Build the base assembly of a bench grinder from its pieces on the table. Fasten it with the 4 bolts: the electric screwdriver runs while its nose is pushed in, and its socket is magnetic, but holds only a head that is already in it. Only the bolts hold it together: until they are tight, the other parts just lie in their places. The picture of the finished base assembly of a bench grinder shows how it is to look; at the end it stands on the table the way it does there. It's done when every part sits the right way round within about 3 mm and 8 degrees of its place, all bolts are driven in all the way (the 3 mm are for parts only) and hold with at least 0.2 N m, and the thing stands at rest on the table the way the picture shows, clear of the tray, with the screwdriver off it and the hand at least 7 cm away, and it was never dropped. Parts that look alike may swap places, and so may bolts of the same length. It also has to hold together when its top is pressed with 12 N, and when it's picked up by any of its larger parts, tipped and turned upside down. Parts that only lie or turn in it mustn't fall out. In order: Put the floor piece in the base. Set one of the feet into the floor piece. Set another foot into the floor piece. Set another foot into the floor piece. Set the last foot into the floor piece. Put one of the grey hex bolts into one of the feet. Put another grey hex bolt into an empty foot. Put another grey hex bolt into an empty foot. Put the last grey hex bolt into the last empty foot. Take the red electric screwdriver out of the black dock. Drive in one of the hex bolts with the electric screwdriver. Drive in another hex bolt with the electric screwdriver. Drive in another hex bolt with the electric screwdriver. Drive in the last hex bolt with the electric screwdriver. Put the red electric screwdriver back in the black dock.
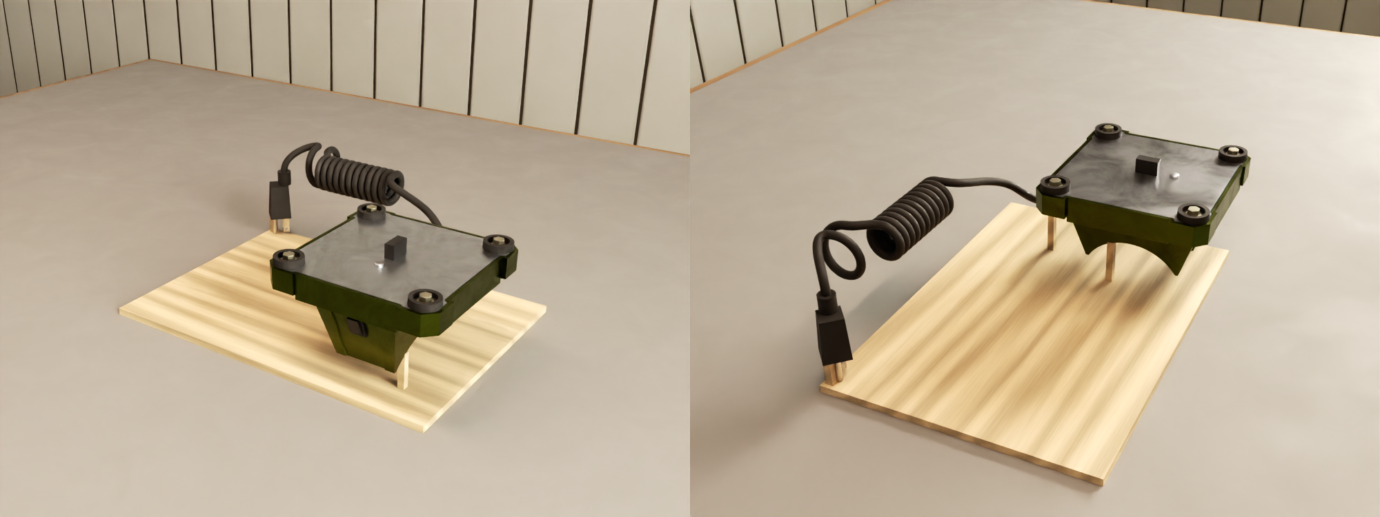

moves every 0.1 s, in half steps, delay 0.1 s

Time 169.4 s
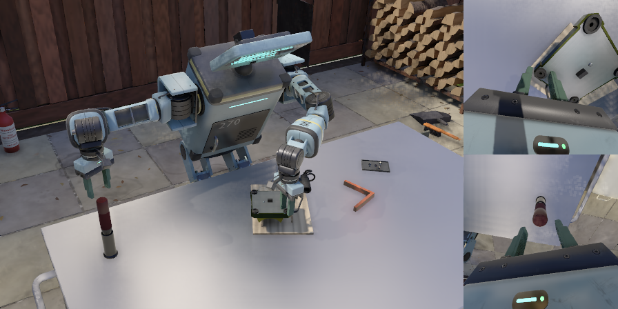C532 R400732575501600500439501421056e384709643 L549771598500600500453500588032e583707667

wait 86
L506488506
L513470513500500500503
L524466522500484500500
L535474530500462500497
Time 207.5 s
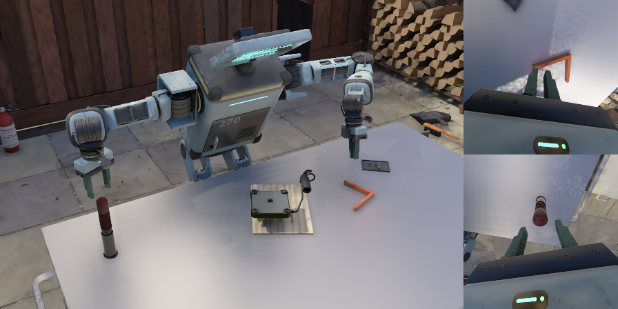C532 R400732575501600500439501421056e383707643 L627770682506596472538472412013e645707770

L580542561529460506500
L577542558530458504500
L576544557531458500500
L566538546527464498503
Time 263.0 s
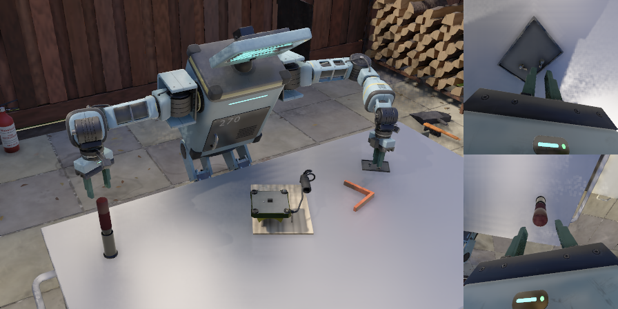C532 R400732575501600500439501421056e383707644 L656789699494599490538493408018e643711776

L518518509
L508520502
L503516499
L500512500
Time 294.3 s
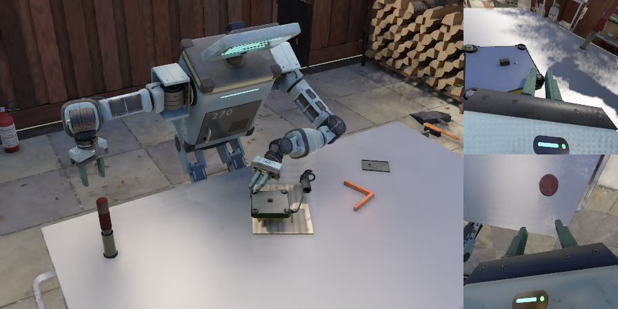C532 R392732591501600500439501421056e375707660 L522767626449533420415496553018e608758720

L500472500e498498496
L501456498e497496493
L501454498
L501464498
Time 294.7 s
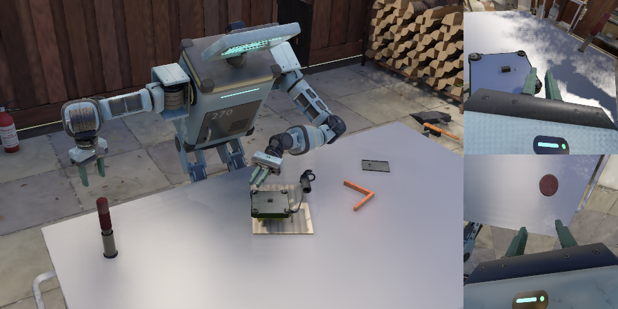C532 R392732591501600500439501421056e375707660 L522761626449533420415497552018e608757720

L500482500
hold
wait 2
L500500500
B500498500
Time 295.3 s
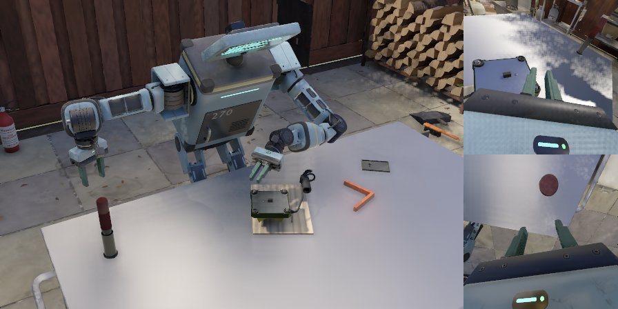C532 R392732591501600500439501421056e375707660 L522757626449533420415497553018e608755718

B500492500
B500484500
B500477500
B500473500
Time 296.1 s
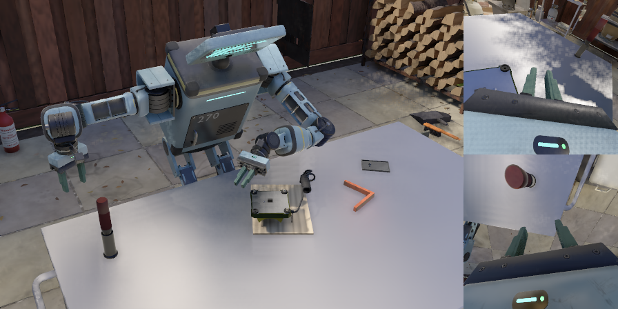C532 R378732583501600500439501421056e362707653 L508757618449533420415497553018e595755711

hold
hold
hold
hold
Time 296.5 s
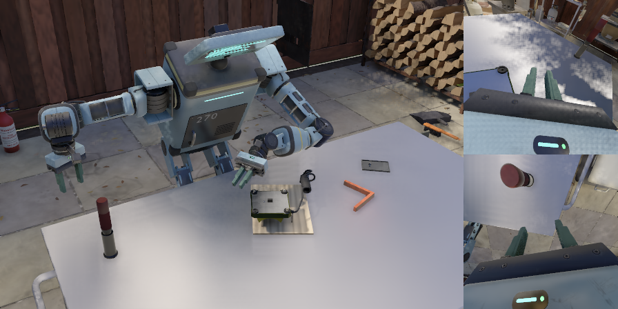C532 R377732583501600500439501421056e360707651 L507757618449533420415496552018e593755710

hold
hold
hold
hold
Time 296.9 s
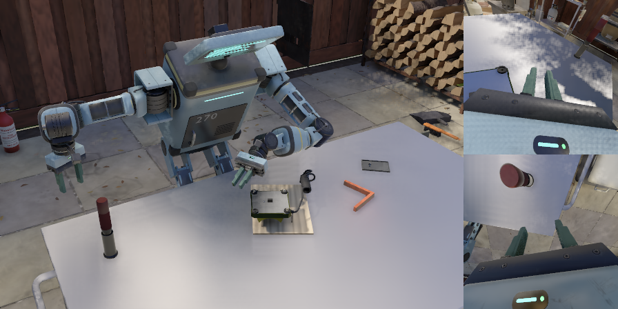C532 R377732582501600500439501421056e360707651 L507757618449533420415496552018e593755710

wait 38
L505500503
L523498516505500499500
L545496529509500496500
L567492540513498494500
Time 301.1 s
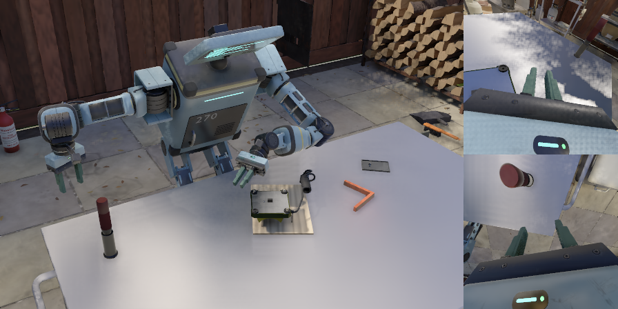C532 R377732582501600500439501421056e360707651 L509757619450534421415496552018e595754711

L580490550518498492500e568442545
L588490552518498492500
L591492554518498492500e565434562
L590492556518498492500
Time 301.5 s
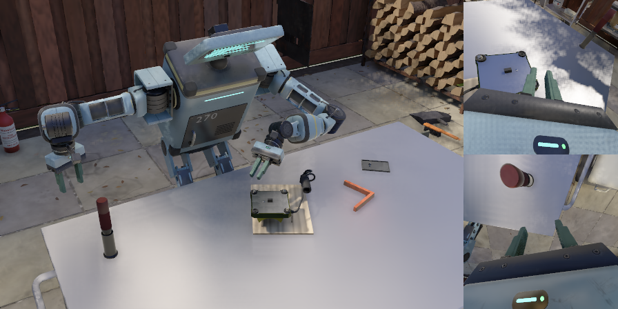C532 R377732582501600500439501421056e360706652 L525755629453546425414494550018e608744721

L590490556520498491500
L589494558520498491500e541438576
L588496559520498491500
L586500558518498492500
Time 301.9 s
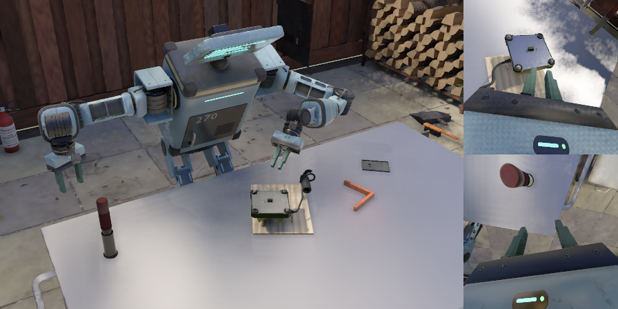C532 R377732582501600500439501421056e360707651 L545753642457559431412493548018e619730738

L589504558521498492500
L592508557521498492500
L592510557520496491500
L592510557520496491500
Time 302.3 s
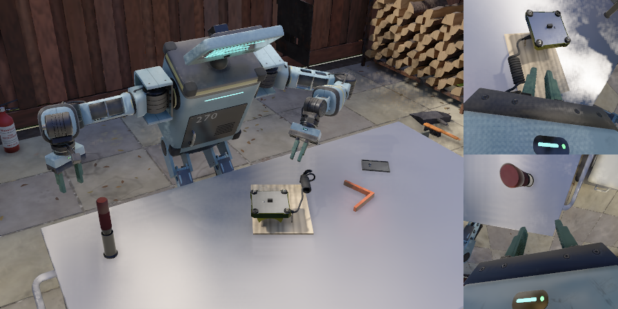C532 R377732582501600500439501421056e360706651 L564754655462571440411491545018e623722755

L590512556520496491500
L590516556520496491500
L589520558518496490500
L587524557518498490500
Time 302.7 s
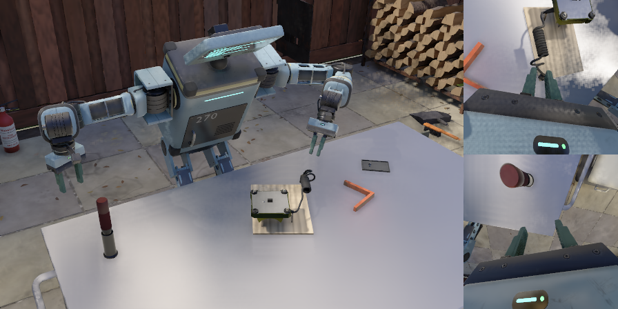C532 R377732582501600500439501421056e360706651 L584756668469581450409491541018e623717770

L586526558520496491500
L586530558520496491500
L586534558518496490500
L587540557518496490500
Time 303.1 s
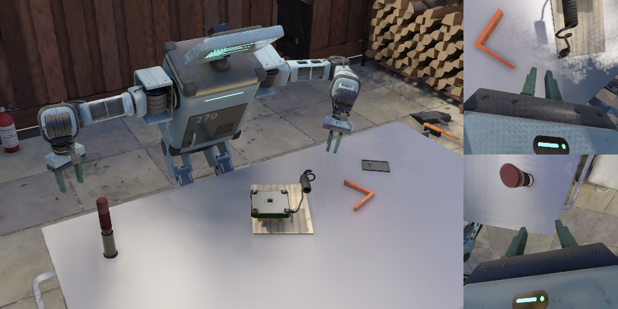C532 R377732582501600500439501421056e360706651 L606763683477590462407492537018e620713782

L588544555518496490500
L587544557518496490500
L585542557518496490500
L585540557518496490500
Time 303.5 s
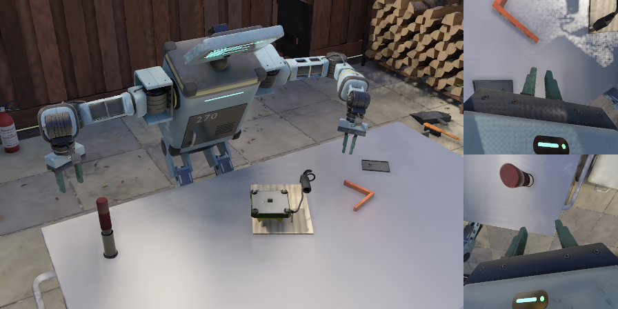C532 R377732582501600500439501421056e360706651 L622771694484595472406494534018e619712785

L587540557518494490500
L584540555517494487500
L575538549516496489500
L561534539514498492500
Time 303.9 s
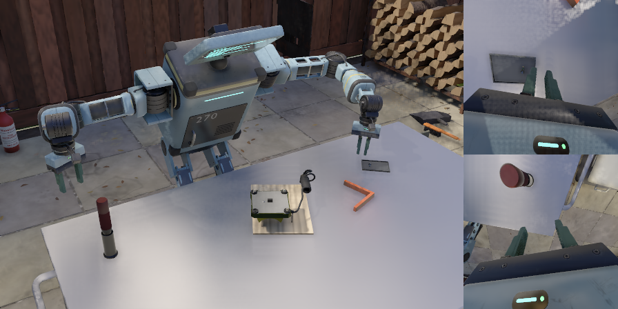C532 R377732582501600500439501421056e360706651 L641780706492598484405497530018e619712786

L545530527510498492500
L527528516
L515524509
L507514504
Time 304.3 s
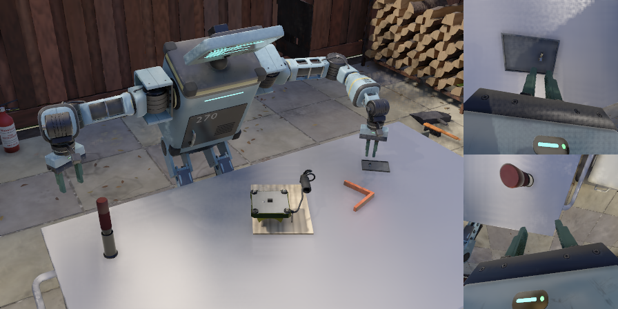C532 R377732582501600500439501421056e360706651 L651787713497600492404500528018e619714785

hold
hold
hold
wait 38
L498502492
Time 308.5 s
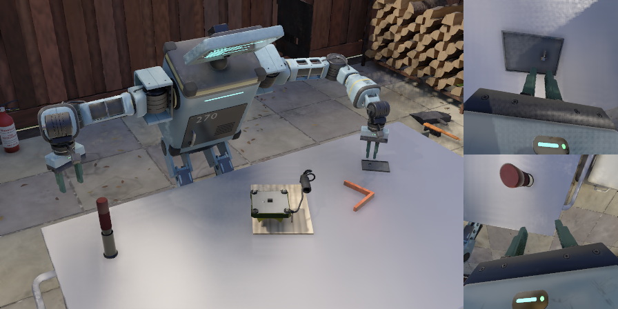C532 R377732582501600500439501421056e360706651 L652789714498600491404500528018e619714784

L494506478502500501500
L493510473
L495518481
L497520493
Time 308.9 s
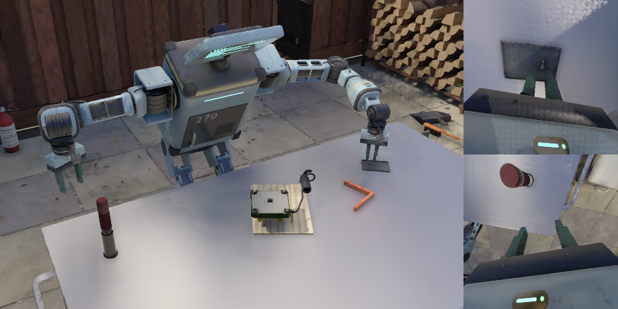C532 R377732582501600500439501421056e360706651 L651790709497600492404499528018e620716781

L497518498
L499512497
L501508498
L500504500
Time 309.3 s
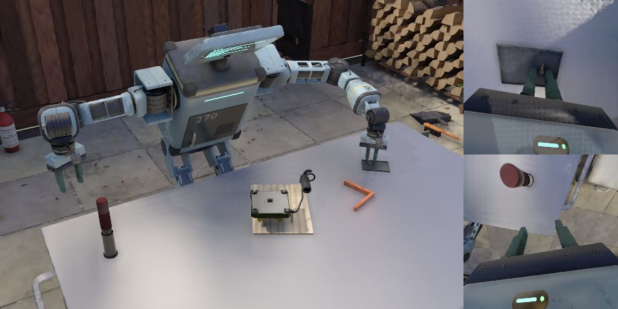C532 R377732582501600500439501421056e360706651 L651794709497600492404499528018e620718780

L500502500
L500502500
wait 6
L499500502
hold
hold
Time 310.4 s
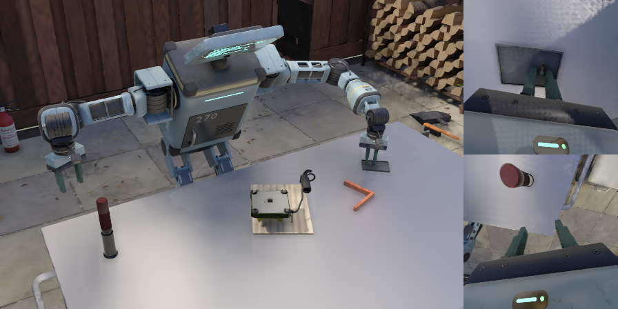C532 R377732582501600500439501421056e360706651 L651794709497600492404500528018e620718780

L500500500500500500482
hold
hold
hold
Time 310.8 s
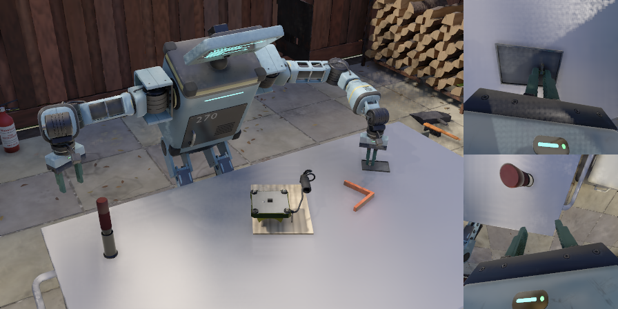C532 R377732582501600500439501421056e360706651 L651794709497600492404500528011e620718780

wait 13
L498494499
L492478493
L480460483498506499500
L459454464496522495500
L440454448493536491500
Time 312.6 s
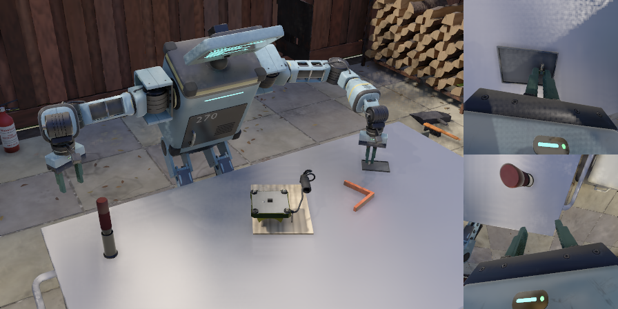C532 R377732582501600500439501421056e360706651 L647788706498600491405501532011e620716780

L431460440493542491500
L427462435493542491500
L427464438493540491500
L428464436493540489500
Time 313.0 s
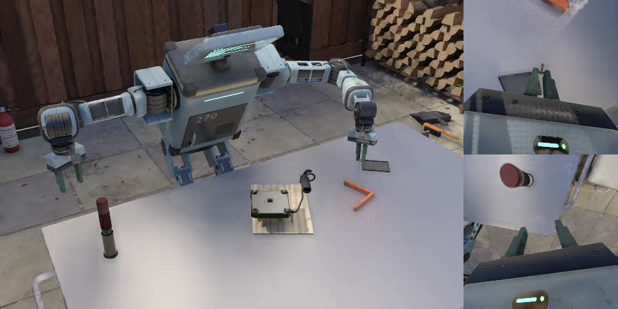C532 R377732582501600500439501421056e360706651 L634780695501599487418508556011e621717777

L428464434494540490500
L429464432494538490500e507510441
L426462433495538488500
L425464434495540488500
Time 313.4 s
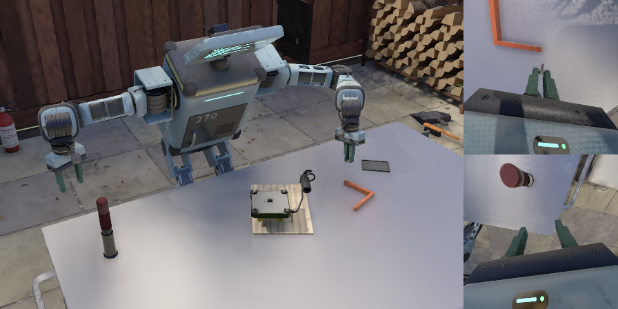C532 R377732582501600500439501421056e360706652 L617771678505598481442518579011e623721763

L424470436495540488500
L423472433495540485500
L423474433496538484500e491504413
L424476432498538485500
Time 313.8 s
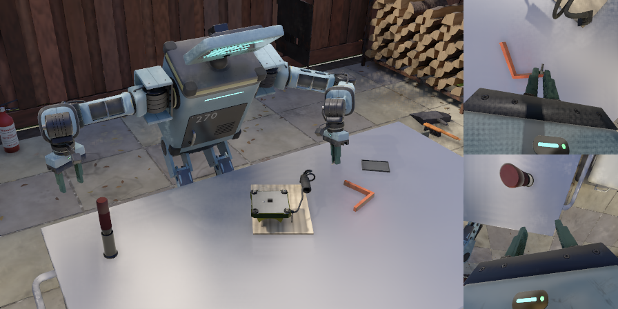C532 R377732583501600500439501421056e360706652 L602765665508597477467525591011e623723750

L425478434498540485500
L425482434498540485500
L427484435498538485500
L423484433498538485500
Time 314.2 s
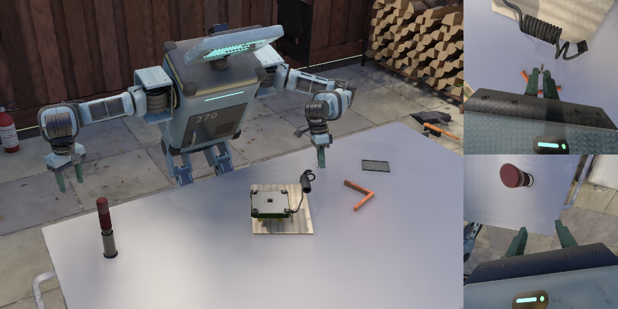C532 R377732582501600500439501421056e360706652 L585760651512595472499528596011e619723730

L425488434497538482500
L424492436497536482500
L422494435499536483500
L420496431499536483500
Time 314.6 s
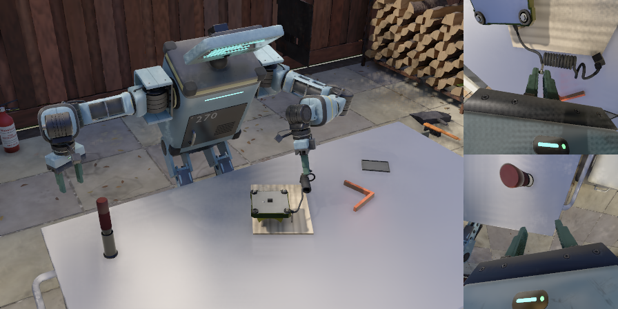C532 R377732582501600500439501421056e360706652 L569758636516593467529528591011e610722711

L419496429500538481500
L421500430500536481500
L423502431500536481500
L425504434501536479500
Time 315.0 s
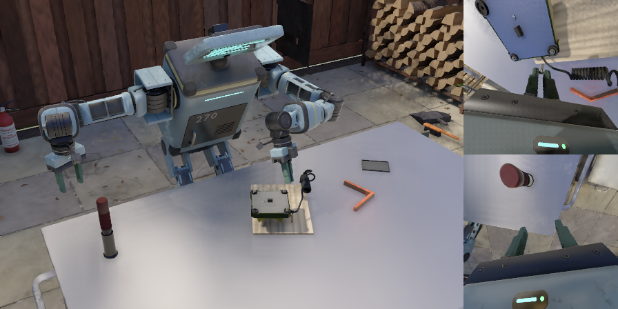C532 R377732582501600500439501421056e360706652 L549758618519590462560520577011e592718691

L424502436499536478500
L424504436499536478500
L433508441502536478500
L445512448502532478500
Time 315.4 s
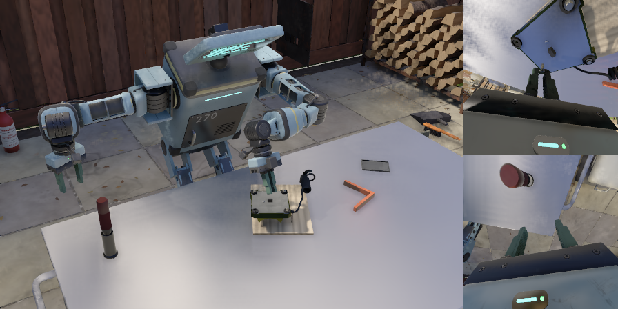C532 R377732582501600500439501421056e360706652 L535758606523587457579509561011e579715682

L457518458501520487500
L468524472500510496500
L483524485
L496520495
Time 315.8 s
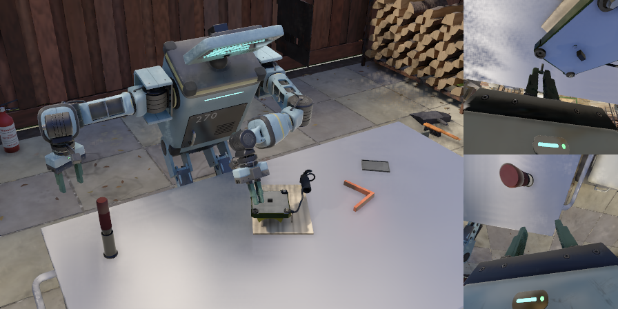C532 R377732582501600500439501421056e360706652 L525762597525586455589499547011e565715677

L501514498
L501508498
L500506500
hold
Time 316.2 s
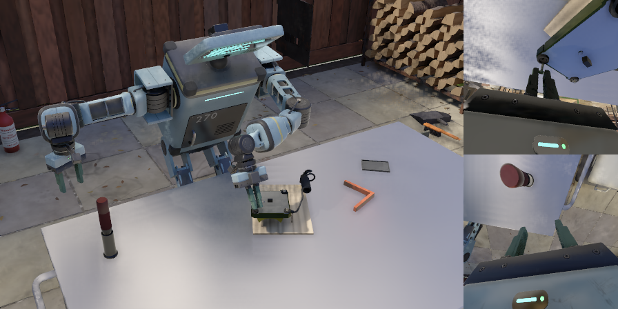C532 R377732582501600500439501421056e360706652 L524765596524585454589499546011e564716677

L500502500
hold
hold
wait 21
L499500502495500497500
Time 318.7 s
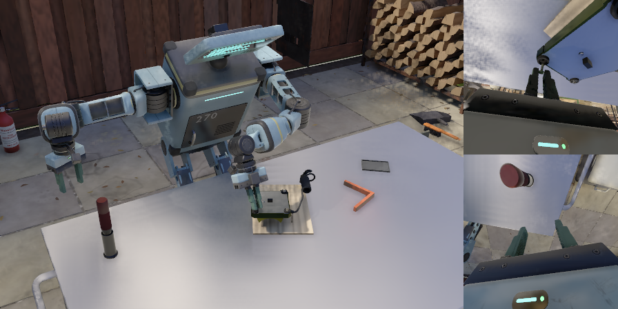C532 R377732582501600500439501421056e360706652 L524766596524586454589499546011e564716677

L499502502488500493500
L499502502483502490500
L496502502479502488500
L496502502479502488500
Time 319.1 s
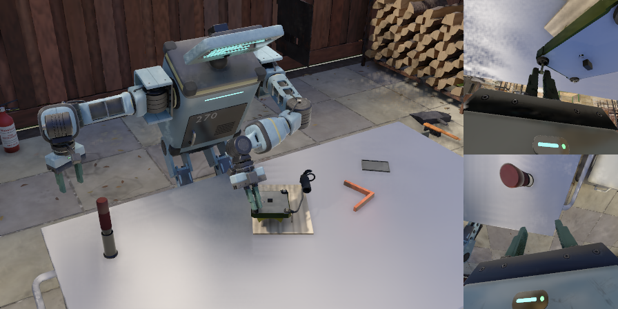C532 R377732582501600500439501421056e360706652 L524766596529579446589499546011e565717677

L499502502483502490500
L499502502488500493500
L499504502493500496500
L500506500497500498500
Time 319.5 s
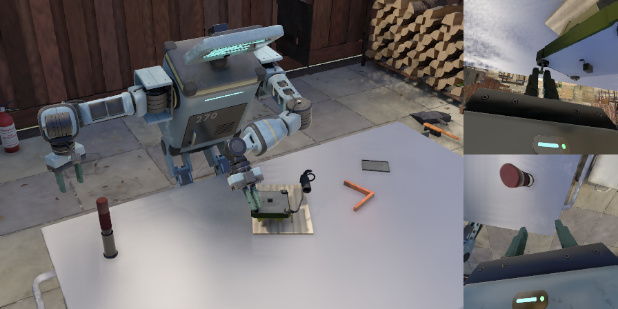C532 R377732582501600500439501421056e360706652 L523766596534570437589498545011e566717677

L503506499
L501504498
hold
L501504498
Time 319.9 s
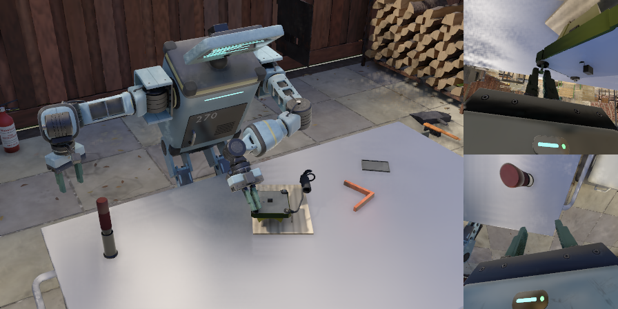C532 R377732583501600500439501421056e360706652 L524767596534569436589498545011e566718677

L502504497498500499500
L501502498485500494500
L499498502471500485500e497496498
L496496507465500481500e488478493
L496498507465500481500e476468490
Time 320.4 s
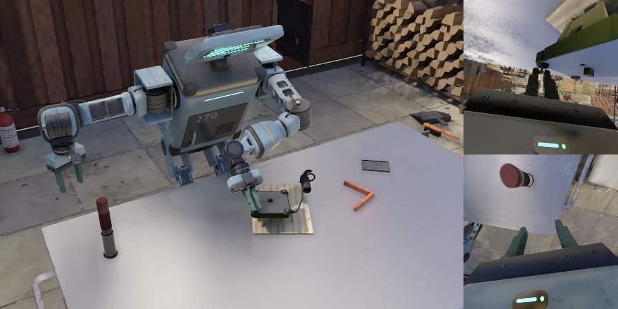C532 R377732582501600500439501421056e360707651 L524767596539557427589498546011e565716677

L497496505466500482500e468472491
L498496503471500485500e470480492
L500498504485500491500
L501500503495500497500
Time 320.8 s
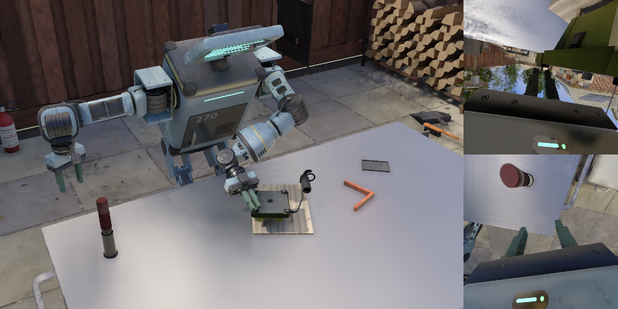C532 R377732582501600500439501421056e360707651 L523766597544535417589497546011e560712675

L500498500
L498502499
hold
L500502500
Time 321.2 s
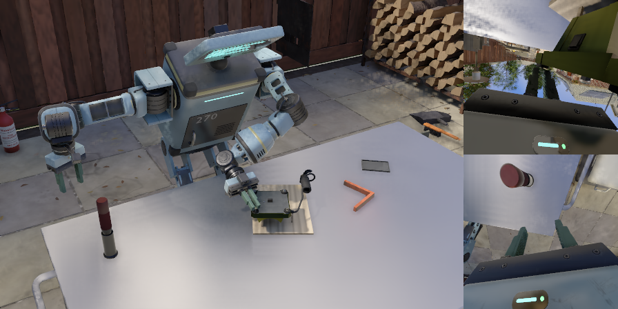C532 R377732582501600500439501421056e360707651 L523766598545532417589497546011e559712675

L500504500
L501504498
L498502499
hold
